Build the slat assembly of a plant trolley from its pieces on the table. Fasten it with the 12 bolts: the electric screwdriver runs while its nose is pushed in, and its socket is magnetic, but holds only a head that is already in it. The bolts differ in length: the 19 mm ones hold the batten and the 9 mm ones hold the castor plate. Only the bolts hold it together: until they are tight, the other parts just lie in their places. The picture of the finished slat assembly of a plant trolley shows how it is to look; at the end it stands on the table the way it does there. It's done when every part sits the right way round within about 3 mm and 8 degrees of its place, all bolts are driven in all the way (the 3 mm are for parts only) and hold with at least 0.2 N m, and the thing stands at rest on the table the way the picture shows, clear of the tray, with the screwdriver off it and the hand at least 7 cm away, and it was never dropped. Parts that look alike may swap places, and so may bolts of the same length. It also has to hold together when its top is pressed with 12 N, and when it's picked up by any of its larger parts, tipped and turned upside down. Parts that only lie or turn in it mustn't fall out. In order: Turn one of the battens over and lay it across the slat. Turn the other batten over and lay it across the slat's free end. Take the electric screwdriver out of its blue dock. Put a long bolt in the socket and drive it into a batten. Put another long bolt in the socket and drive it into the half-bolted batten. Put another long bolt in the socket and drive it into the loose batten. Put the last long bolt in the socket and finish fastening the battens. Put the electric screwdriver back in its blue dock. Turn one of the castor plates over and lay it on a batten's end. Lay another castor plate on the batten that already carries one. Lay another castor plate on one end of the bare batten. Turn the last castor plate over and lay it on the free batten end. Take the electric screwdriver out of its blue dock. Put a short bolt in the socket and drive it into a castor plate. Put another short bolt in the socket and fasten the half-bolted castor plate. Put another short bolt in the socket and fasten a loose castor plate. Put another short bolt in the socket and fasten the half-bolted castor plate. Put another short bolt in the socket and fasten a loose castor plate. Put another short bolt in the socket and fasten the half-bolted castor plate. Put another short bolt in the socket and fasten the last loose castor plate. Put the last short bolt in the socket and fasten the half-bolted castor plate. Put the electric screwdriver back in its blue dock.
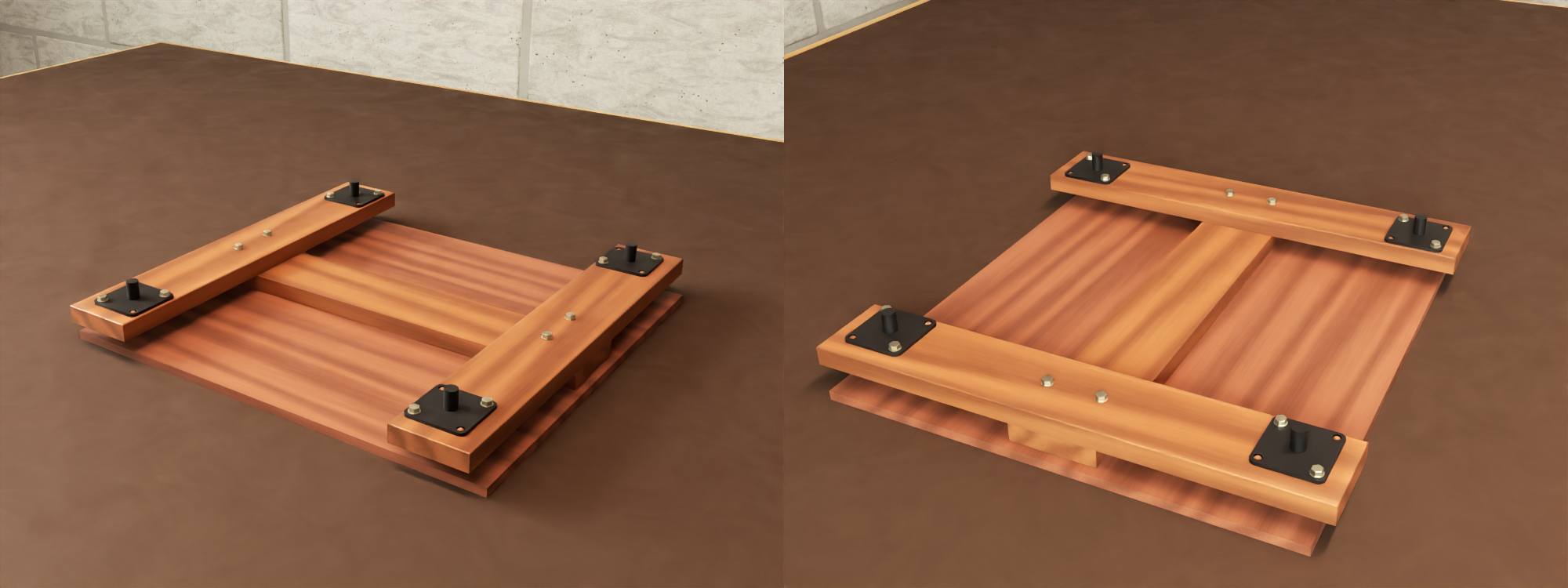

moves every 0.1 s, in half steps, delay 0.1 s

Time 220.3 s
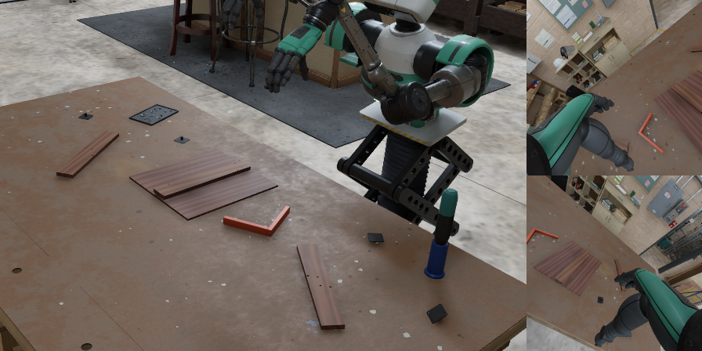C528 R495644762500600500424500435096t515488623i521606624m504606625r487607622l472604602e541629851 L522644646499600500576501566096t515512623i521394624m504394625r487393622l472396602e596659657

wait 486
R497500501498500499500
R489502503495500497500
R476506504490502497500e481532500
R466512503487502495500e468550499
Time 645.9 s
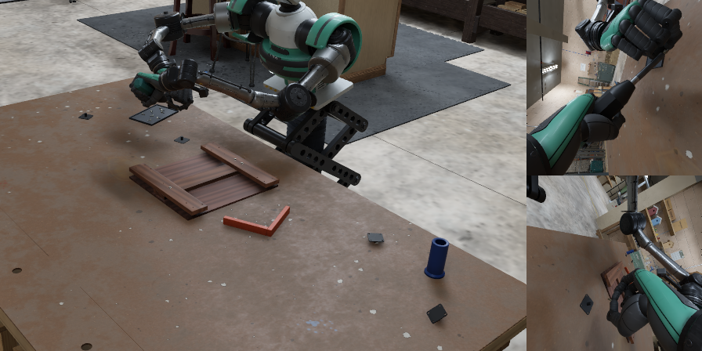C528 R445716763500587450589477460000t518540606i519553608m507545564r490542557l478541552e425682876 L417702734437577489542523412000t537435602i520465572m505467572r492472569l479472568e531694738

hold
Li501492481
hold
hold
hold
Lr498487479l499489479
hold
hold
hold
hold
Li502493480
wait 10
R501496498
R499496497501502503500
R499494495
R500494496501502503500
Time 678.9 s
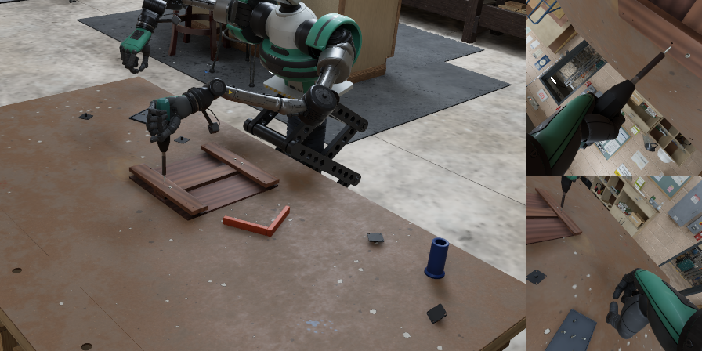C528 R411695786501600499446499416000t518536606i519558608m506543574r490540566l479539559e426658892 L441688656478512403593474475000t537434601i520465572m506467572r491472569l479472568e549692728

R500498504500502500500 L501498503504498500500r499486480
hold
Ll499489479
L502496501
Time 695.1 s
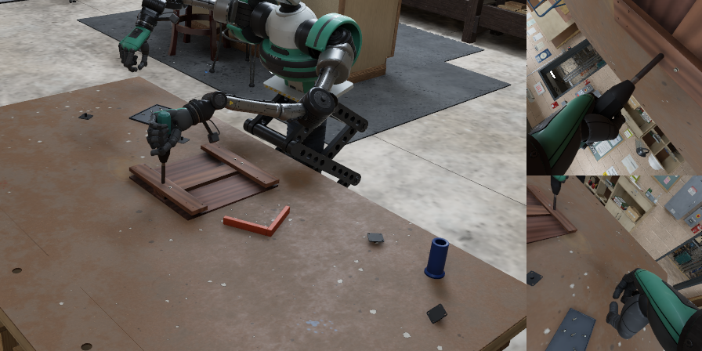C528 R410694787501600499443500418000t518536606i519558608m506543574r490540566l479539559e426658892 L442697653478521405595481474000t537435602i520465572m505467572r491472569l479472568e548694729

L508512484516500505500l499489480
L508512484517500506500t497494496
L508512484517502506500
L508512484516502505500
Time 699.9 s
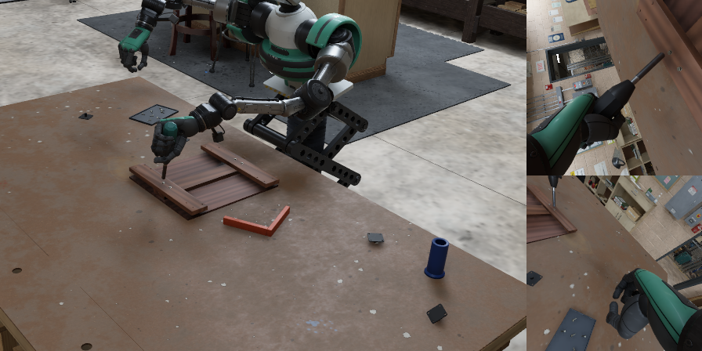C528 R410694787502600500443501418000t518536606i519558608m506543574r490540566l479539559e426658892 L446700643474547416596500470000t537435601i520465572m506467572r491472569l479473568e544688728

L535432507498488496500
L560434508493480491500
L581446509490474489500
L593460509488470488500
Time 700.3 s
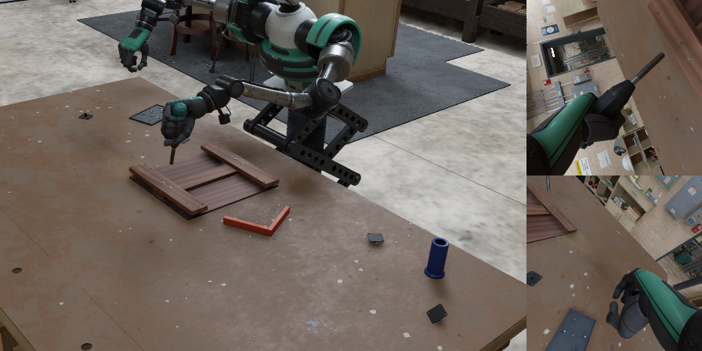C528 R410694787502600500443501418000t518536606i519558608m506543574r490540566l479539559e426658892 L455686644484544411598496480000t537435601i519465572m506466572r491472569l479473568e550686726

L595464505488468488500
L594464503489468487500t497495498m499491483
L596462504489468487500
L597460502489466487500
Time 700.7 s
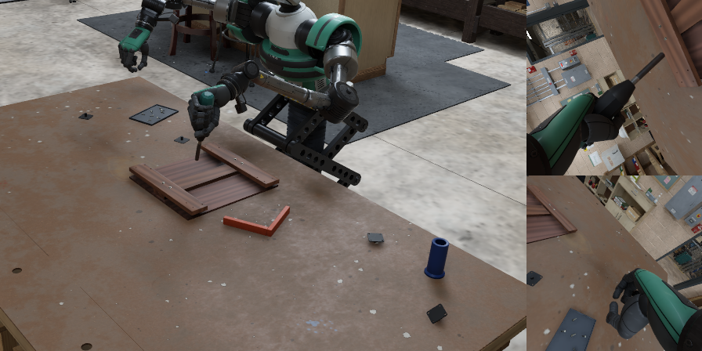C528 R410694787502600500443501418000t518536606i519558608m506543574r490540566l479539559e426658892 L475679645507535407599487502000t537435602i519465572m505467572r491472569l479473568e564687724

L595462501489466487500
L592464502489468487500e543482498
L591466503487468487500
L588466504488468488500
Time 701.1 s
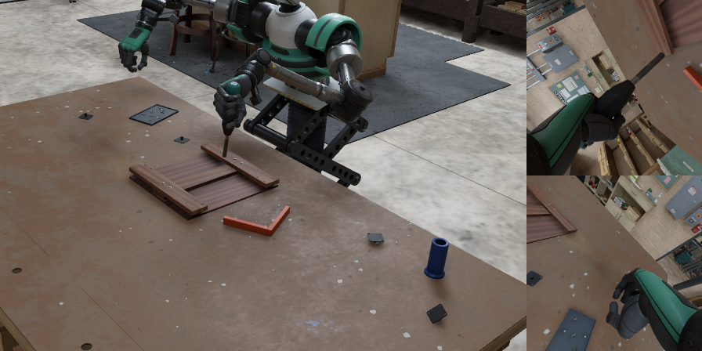C528 R410694787502600500443501418000t518536606i519558608m506543574r490540566l479539559e426658892 L495671646530525408595479525000t537435602i519465572m505467572r491472569l479473568e573684723

L581468504489468487500
L570470504492472490500
L551478505493480491500m500491483
L532486505496486495500t497495496i502493481
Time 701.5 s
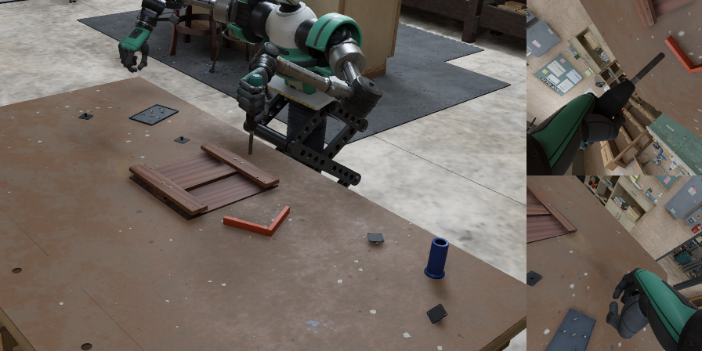C528 R410694787502600500443501418000t518536606i519558608m506543574r490540566l479539559e426658892 L510665647548515413587476544000t537435602i519465572m505467572r491472569l479473568e580682723

L515494502
hold
hold
hold
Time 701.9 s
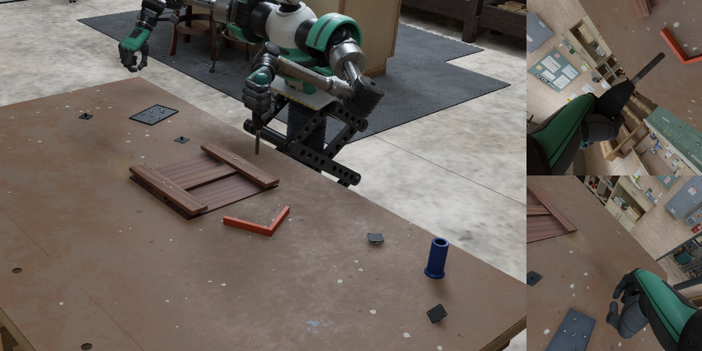C528 R410694787502600500443501418000t518536606i519558608m506543574r490540566l479539559e426658892 L515664647553512416583475549000t537434601i520465572m505467572r491472569l479473568e581681723

hold
B500501500
Lt497496498 B499505500
B497511500
B495517500
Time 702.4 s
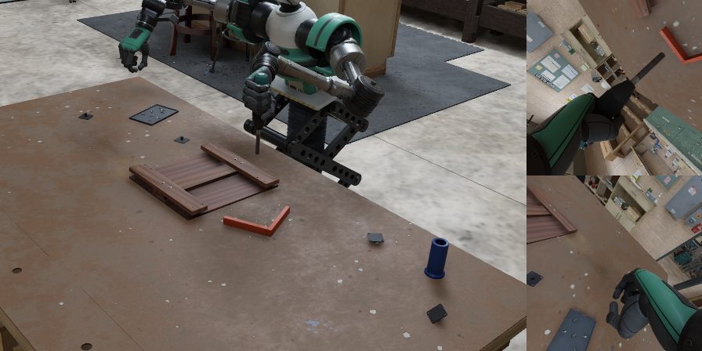C528 R411694786502600499443501418000t518536606i519558608m506543574r490540566l479539559e426658892 L515664647553512416583475549000t536434601i520465572m505467572r491472569l479473568e582681723

B494523500
Lt497496499 B493529500
Lm500491484l500488479 B491534499
L503498499 B490538499
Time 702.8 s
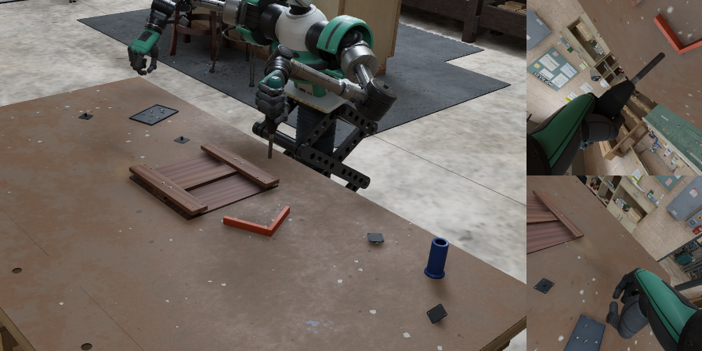C528 R419694781502600499443500418000t518536606i519558608m506543574r490540566l479539559e434658886 L523664641553512416583475549000t536435601i520465572m505467572r491472569l479473568e589681717

B488543500
Lt497495497 B487547500
B486551500
B486554500
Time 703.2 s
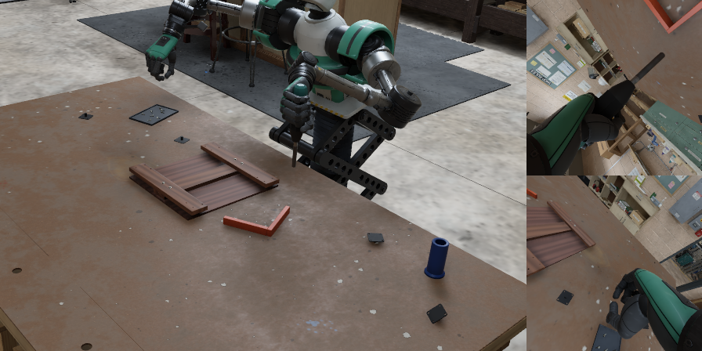C528 R436694769502600499443500418000t518536606i519558608m506543574r490540566l479539559e450658876 L540664630553512416583475549000t537435602i520465572m505466572r491472569l479472568e604681707

Ll499489479 B486557499
Lr499486480 B485558499
B484559500
B484560500
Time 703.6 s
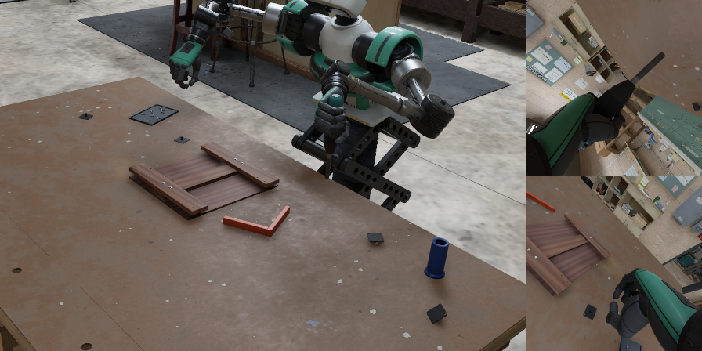C528 R456694755502600500443501418000t518536606i519558608m506543574r490540566l479539559e470658862 L560664615553512416583475549000t536435602i520465572m505466572r491472569l479472568e624681693

Lt498495497 B484561499
Ll499489480 B484560499
B484559500
B485557500
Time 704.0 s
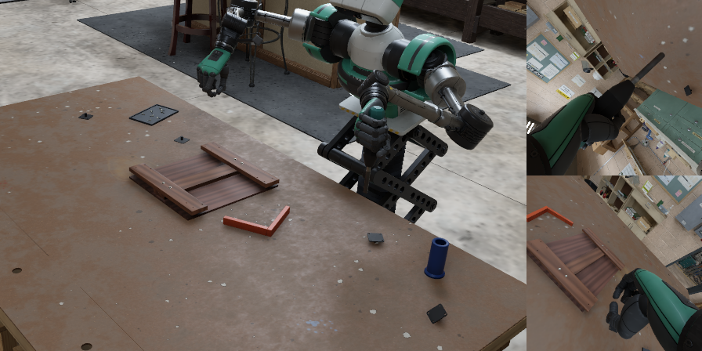C528 R478694740501600500443501418000t518536606i519558608m506543574r490540566l479539559e491658848 L582664600553512416583475549000t537435602i520465572m505466572r492472569l479472568e646681678

B486555500
B487552499
Lm500491483 B487549499
B488544500
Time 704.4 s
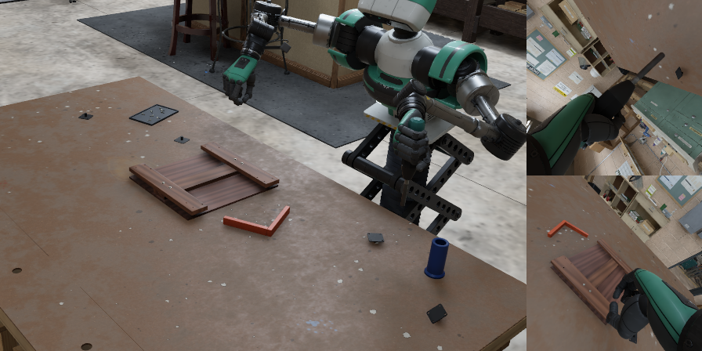C528 R495694729501600500442500418000t518536606i519558608m506543574r490540566l479539559e511658834 L599664588553512416584475549000t537435602i520465572m505466572r492472569l479472568e665681664

B489540500
B491535500
Lr498487480 B492530500
B493525500
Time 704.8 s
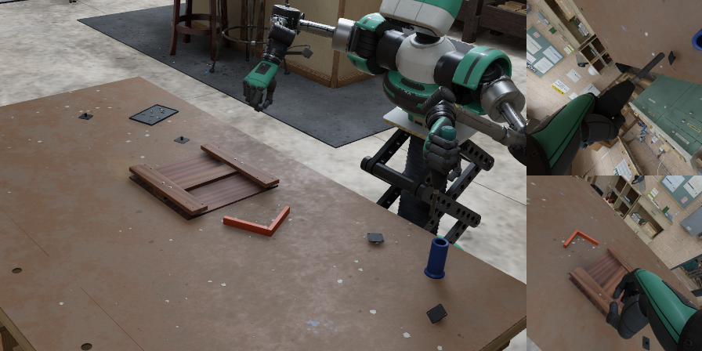C528 R511694718501600500442500418000t518536606i519558608m506543574r490540566l479539559e526658824 L615664577553512416584475549000t537435602i520465572m506466572r492472569l479472568e680681654

B495520499
B497513500
Lt497495497 B498507500
L497496505502500501500l498489480
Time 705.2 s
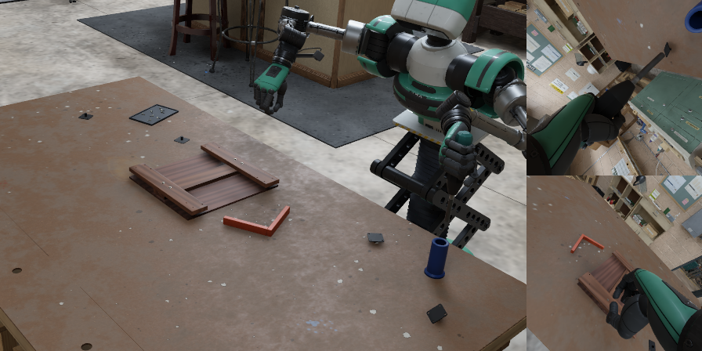C528 R517694713501600500442500418000t518536606i519558608m506543574r490540566l479539559e533658819 L621664573553512416584475549000t537435602i520465572m506466572r491472569l479472568e687681649

hold
hold
hold
Ll499489480
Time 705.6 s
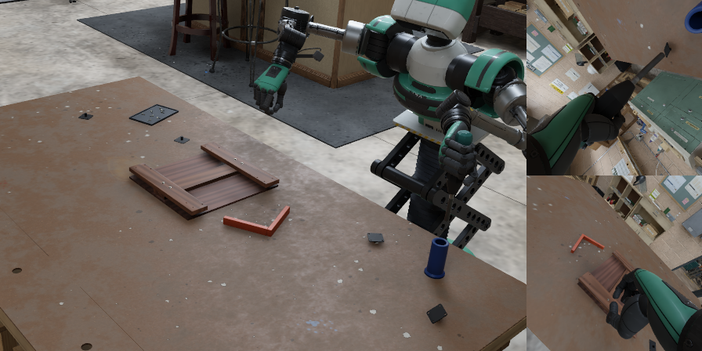C528 R517694714502600500442500418000t518536606i519558608m506543574r490540566l479539559e534658819 L620664573553512416584475549000t537435601i520465572m506466572r491472569l479473568e688681649

hold
hold
Ll499489479
Lt497495498
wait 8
Ll500488479
Lt497495496
hold
hold
Ll499489479
L501500505
L503508518
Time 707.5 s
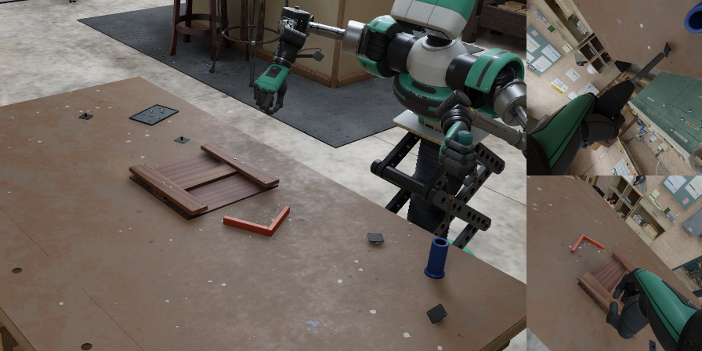C528 R517694713502600500442501418000t518536606i519558608m506543574r490540566l479539559e534658819 L621664573553512416584475549000t537434601i520465572m506466572r491472569l479472568e688681649

L503518525t497496498
L505530519
L505536510
L504534505t498496499
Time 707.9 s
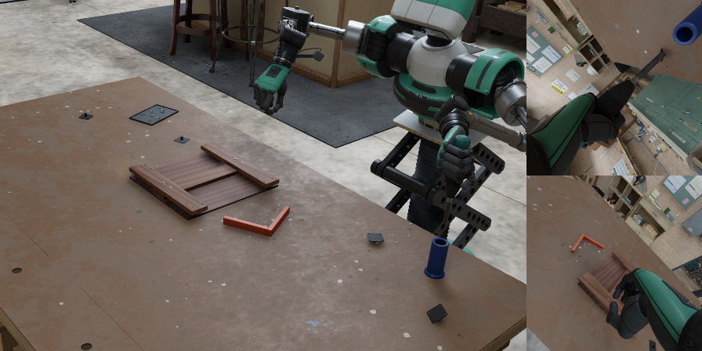C528 R517694714502600500442500418000t518536606i519558608m506543574r490540566l479539559e534658819 L621669577552512416584475549000t536434601i520465572m506466572r491472569l479472568e690682650

L502524504
L501510503l499489479
hold
Lt497495497
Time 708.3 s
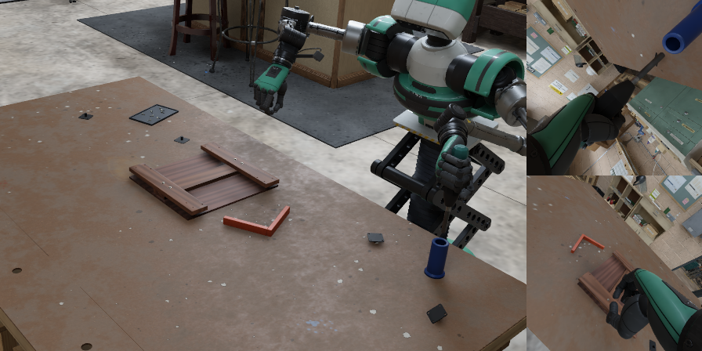C528 R517694713502600500442501418000t518536606i519558608m506543574r490540566l479539559e534658819 L621674577553512416584475549000t537435602i520465572m506466572r491472569l479472568e693684650

hold
hold
hold
hold
hold
Li501493481
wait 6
L502500501
L500518500
L499538502t497495497
L498554503
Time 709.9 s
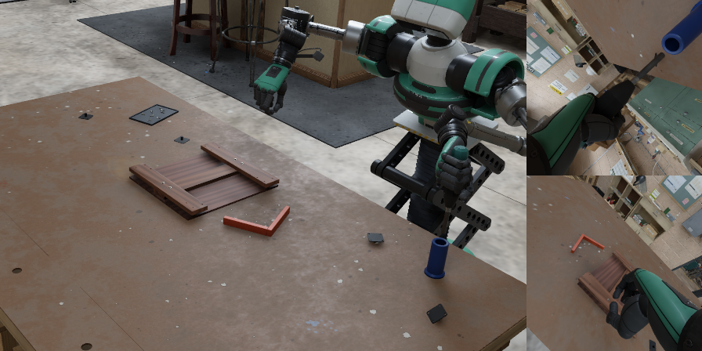C528 R517694713501600500442500418000t518536606i519558608m506543574r490540566l479539559e534658819 L621676577553512416584475549000t537435602i519465572m506466572r491472569l479472568e693684650

L499558506
L500562504
L502558501l498489480
L500546500i502493481
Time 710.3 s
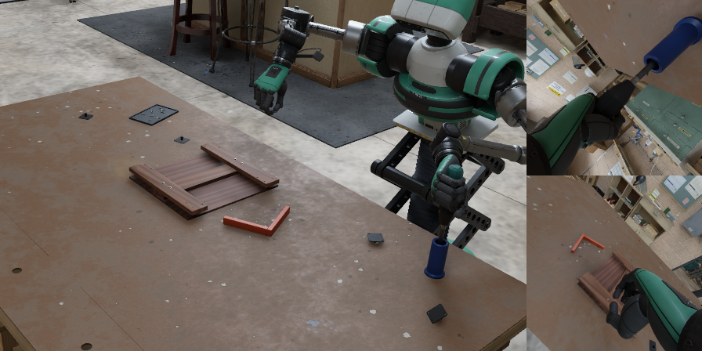C528 R517694713502600500442501418000t518536606i519558608m506543574r490540566l479539559e534658819 L621688578553512416584475549000t537435602i519465572m506466572r491472569l479472568e695687652

L500530500
L499522502
L499518502l499489479
L500518500
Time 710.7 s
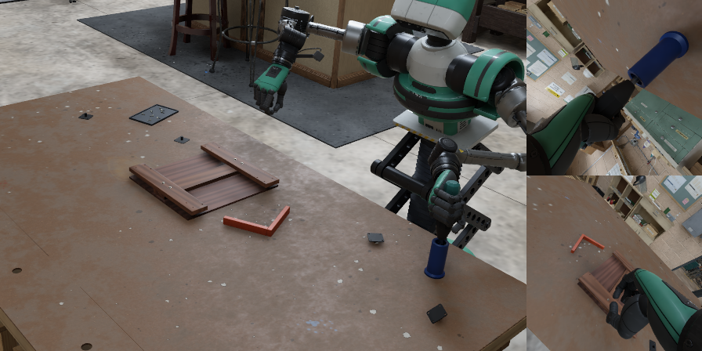C528 R517694713502600500442501418000t518536606i519558608m506543574r490540566l479539559e534658819 L621696578553512416584475549000t537435602i520465572m506466572r491472569l479473568e695689653

L503516499
hold
Lm499491484
hold
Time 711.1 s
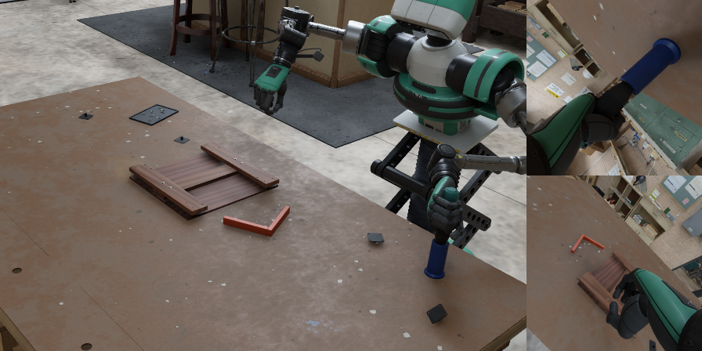C528 R517694713502600500442501418000t518536606i519558608m506543574r490540566l479539559e534658819 L621700577553512416584475549000t537435602i520465572m506466572r491472569l479473568e696690653

hold
Ll500488479
L500498500t498500500i501496494m500496494r499492490l499492488
Lt499507507i500500508m500498500r499492491
Lt496524519i501491535m500492521r499496503l500495495
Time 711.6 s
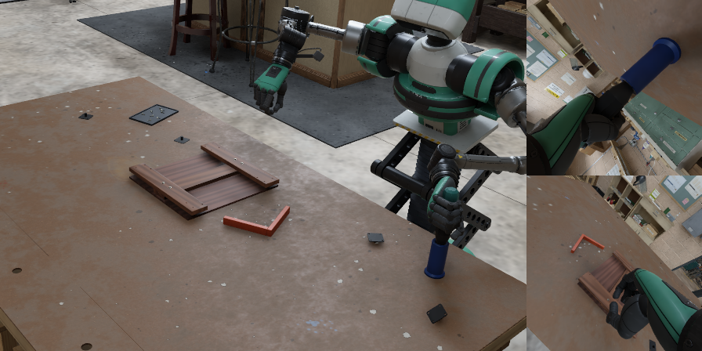C528 R517694713502600500442500418000t518536606i519558608m506543574r490540566l479539559e534658819 L621700577552512416584475548000t536436602i520464574m505466573r491470570l478471569e696690653

L502498501500498500500t492551523i503461551m500465546r498481537l499494517
Lt482562514i505435541m499444547r497452551l496468538
Lt486544505i501446516m499440528r497430541l494438533
Lt488528497i498471499m499467507r499444514l496438514
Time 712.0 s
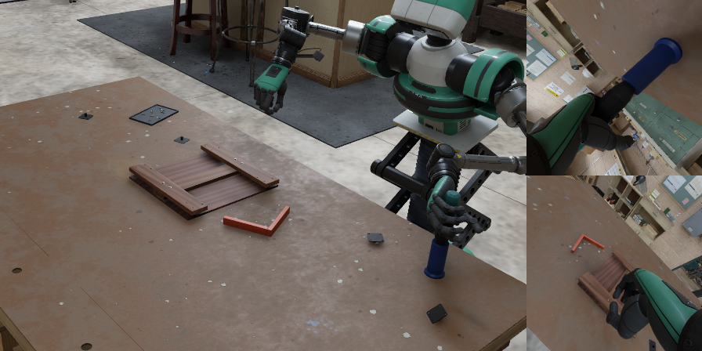C528 R517694714501600499442500418000t518536606i519558608m506543574r490540566l479539559e534658819 L621700577553512416583475549059t524493627i523414628m505422624r488438618l476451602e695690653

Lt494514497i498488497m500483500r500472499l498460495
Lm500491499r500490497l501487495
Ll500494497
hold
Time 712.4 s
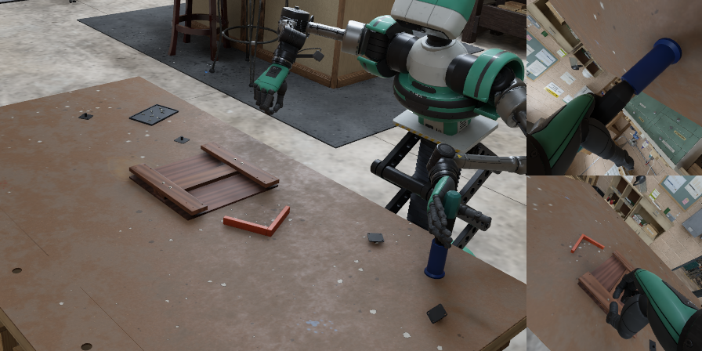C528 R517694714502600499442500418000t518536606i519558608m506543574r490540566l479539559e534658819 L621700577553512416583475549096t516511623i521396625m504396626r487396622l473399604e695690653

L501498503r500499500l499496498
L493500512
L483500525
L475500534e485504498
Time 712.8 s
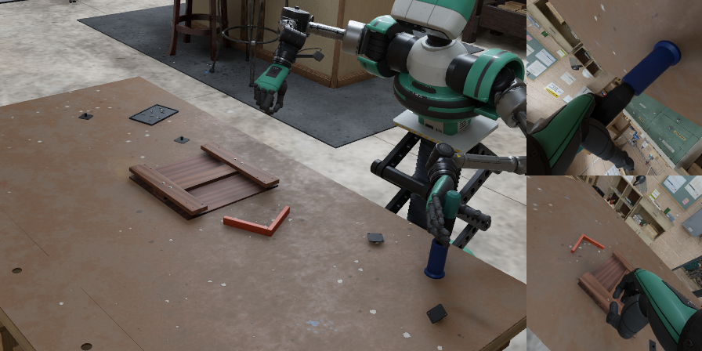C528 R517694714501600500442500418000t518536606i519558608m506543574r490540566l479539559e534658819 L621700578553513416583475549096t516512623i521394624m504393625r487393621l472396602e695691653

L474496540
L469490551
L463486566
L456480574
